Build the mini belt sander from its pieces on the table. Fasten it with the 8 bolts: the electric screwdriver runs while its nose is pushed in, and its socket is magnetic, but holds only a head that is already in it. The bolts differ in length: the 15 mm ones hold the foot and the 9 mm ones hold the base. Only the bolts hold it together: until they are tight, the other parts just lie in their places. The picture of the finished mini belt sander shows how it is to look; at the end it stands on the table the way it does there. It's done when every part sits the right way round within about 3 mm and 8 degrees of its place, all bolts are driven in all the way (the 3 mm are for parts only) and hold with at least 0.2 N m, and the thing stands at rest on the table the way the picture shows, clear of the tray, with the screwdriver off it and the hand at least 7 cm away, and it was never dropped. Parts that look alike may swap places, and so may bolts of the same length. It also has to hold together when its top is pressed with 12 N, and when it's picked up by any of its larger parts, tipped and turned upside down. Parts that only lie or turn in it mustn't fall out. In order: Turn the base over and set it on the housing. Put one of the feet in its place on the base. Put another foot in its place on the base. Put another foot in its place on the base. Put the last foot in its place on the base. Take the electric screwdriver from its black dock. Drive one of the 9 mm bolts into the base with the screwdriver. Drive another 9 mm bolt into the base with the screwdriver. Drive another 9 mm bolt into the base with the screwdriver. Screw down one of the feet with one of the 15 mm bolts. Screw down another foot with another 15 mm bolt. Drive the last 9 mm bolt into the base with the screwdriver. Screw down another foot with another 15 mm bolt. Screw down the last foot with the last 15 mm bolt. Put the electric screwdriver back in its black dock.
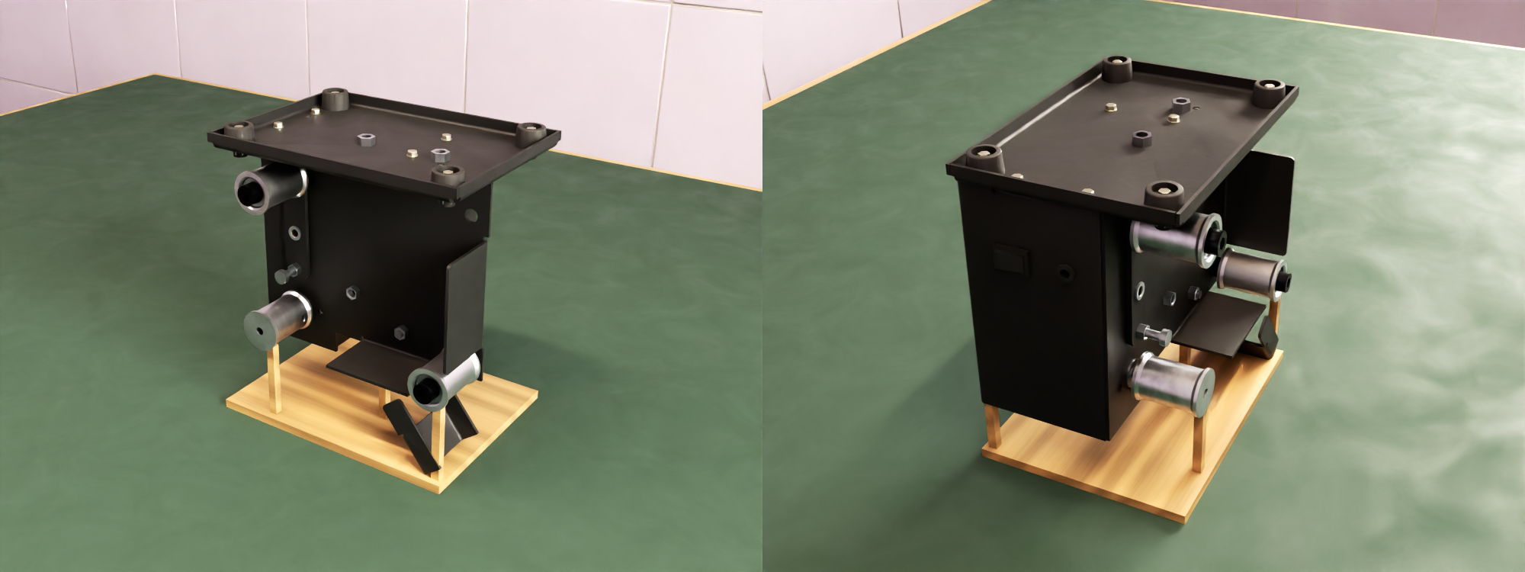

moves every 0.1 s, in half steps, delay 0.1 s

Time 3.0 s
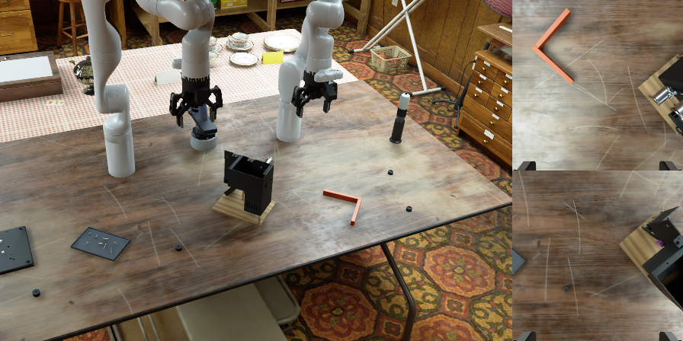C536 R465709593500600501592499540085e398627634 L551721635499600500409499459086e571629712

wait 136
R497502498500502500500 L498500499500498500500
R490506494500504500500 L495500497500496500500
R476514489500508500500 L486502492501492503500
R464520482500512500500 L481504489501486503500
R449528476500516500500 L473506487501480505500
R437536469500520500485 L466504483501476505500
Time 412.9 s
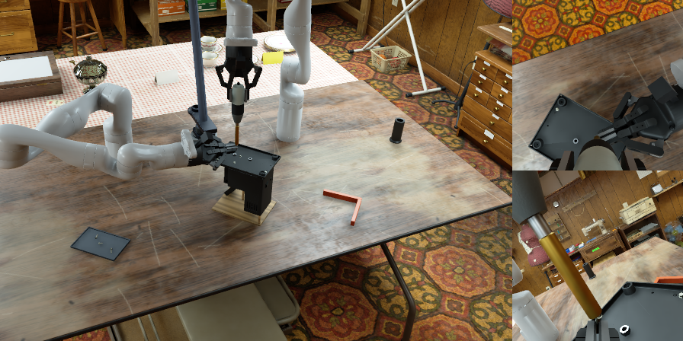C536 R490741612588512546535548420002e343717568 L492696610501595469400499494036e534627702

L502504497
R501498498491500495500 L502504497
R502498497479500488500 L502504497
R502498497468500484500
R501498494458500481500
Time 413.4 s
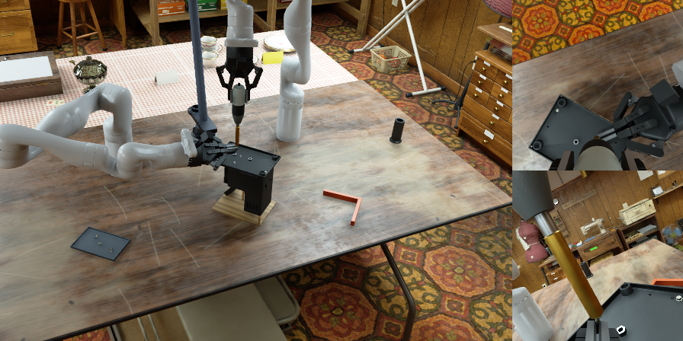C536 R491741612589513545537538415002e342718568 L492696610501595470400499494036e534628701

R503498495456500480507 L498502499
R503498495461500480500
R502498497470500483500 L497504501500498500500
R501498498485500487500 L497506501500494500500
R503500499497500489500 L497502501500482500500
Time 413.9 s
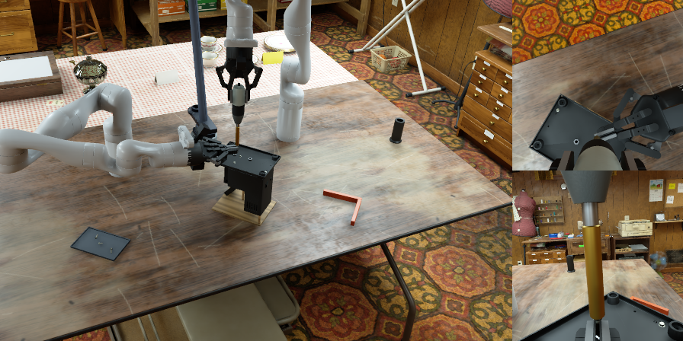C536 R492741610590513541541503409003e341723568 L492696610501595470400499492036e533628701

R503500499504502489500 L498504499500470500500
R502500501505500487500 L500506500500460500500
R501500503507500488500 L500506500500454500500
R502500501506500490500 L500506500499452502500
R502498501504500493500 L499506502499452502500
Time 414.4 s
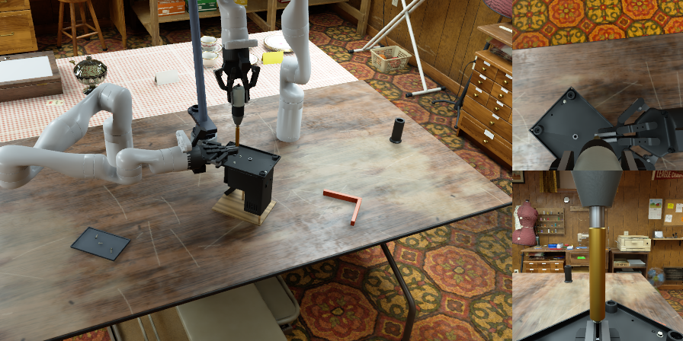C536 R492741610591502540540501409002e340739569 L493697609511595472408500461036e528630697

R502498501503500495500 L497506501500452500500
L497506501500452500500e460516473
R500498500 L498504499499452502500
L498502499501452503500
L496504500500460500500
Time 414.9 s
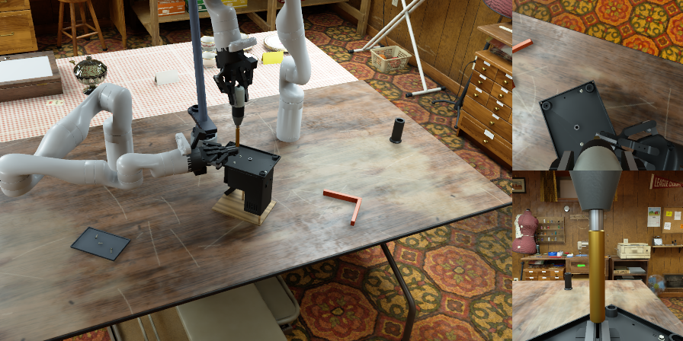C536 R492741610591499540540502409003e340742570 L494697609522595479432499426036e519634690

L496504500500470500500
L498502499499482502500
L499504497
hold
hold
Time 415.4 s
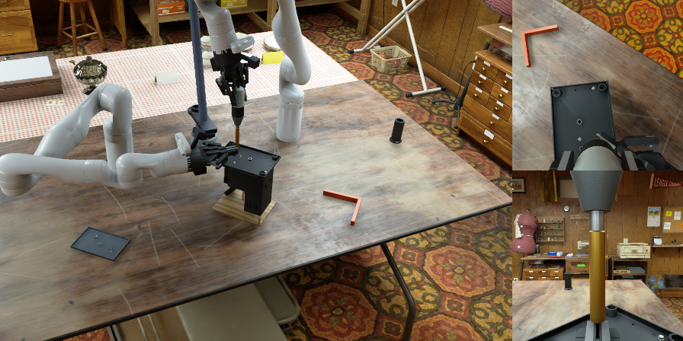C536 R492741610591499540540502409002e340742570 L494697609526595484448500415036e516636687

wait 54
R502500501500500500514
R502500501500500500511
hold
R500500500 L500498500
hold
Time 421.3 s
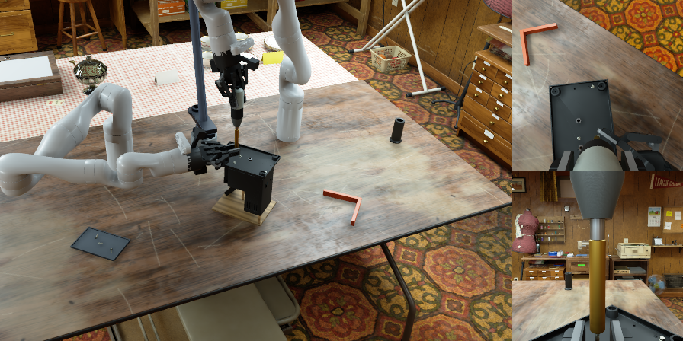C536 R492741611591499541541502409017e340742569 L493698609526595484448500415036e516636687

hold
hold
R495500497
R490500494
R478498490 L499496502
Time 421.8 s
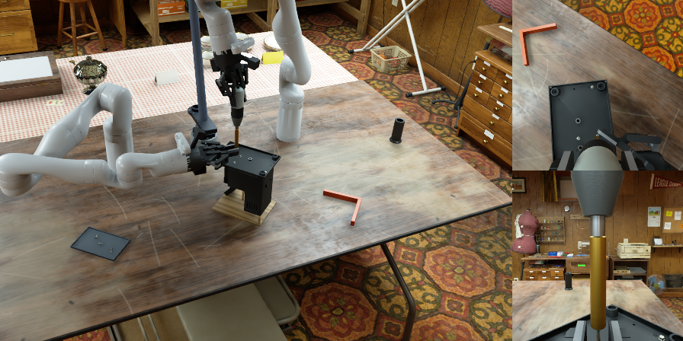C536 R491741610591499540540502409017e339742570 L493698609525595484448499415036e516636687

R468496487 L499494502
R458494481501500503500 L499490502500502500500
R453496478505500507491 L500486500500506500500
R452500475511502513500 L498486499500514500500
R453504478517502519500 L498488499500520500500
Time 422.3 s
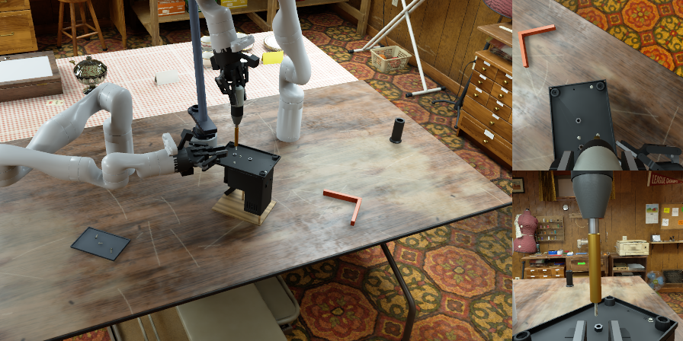C536 R480740605592502539539507408012e328736577 L493696609525595482443499418036e517635688

R456508480522502526500 L497494501500528500500
R458514481527504534500 L500496500500532500500
R460518482529506537500 L501500507500534500500
R460522482529506537500 L499502518499532502500
R460524482529508537500 L495508529499530502500
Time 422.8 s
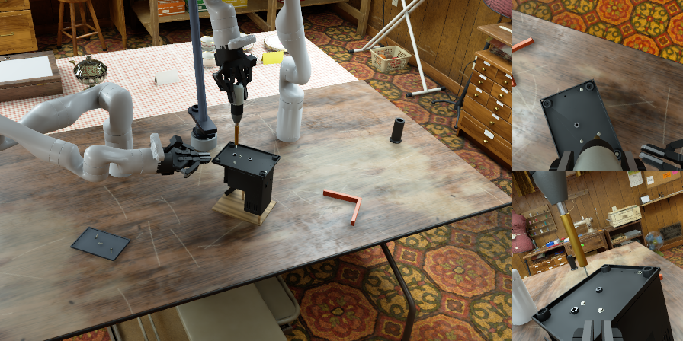C536 R469744600590519538529539412006e321712585 L492696611519595476423499436036e523631694

R460526482528510539500 L493510540500526500500
R463526481528512539500 L493514549500524500500
R463526479529514537500 L493512553500522500500
R464526479528516536500 L493514553500522500500
R461528480527518538500 L492514551502522501500
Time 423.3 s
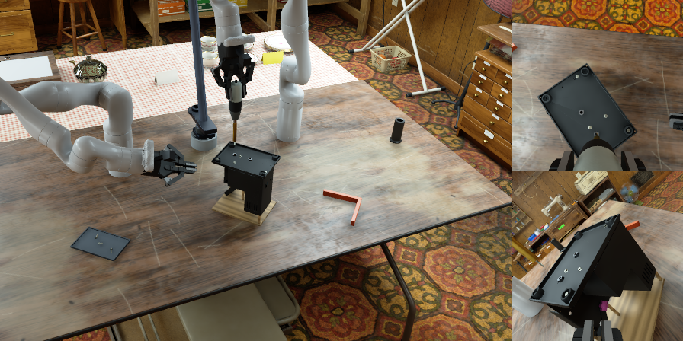C536 R459751595585539535501566425006e324686592 L490700623513595472411499455036e530627706

R461528480527518538500 L492514546502520501500
R461528480526520535500 L492510542500516500500
R460526482524522534500 L496508532500512500500
R460526482524522534500 L497504521500508500500
R463526481524524534500 L499500511502506501500
